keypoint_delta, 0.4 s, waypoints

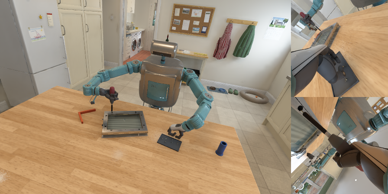R -144 534 916, 77 2 -64, 64 0 77, 0, tips 36 62 103, 20 35 71, 6 34 70. L 266 712 756, 0 100 0, 88 0 -48, 4, tips 17 -33 106, 18 -60 108, 7 -44 74. Base. Camera 1501, 5 48 87, 99 -10 0

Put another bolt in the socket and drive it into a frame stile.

R500507501499502500499501500t499503499i502511484m500510488 L499516499503500499495500503t500499500i500500500m500501499
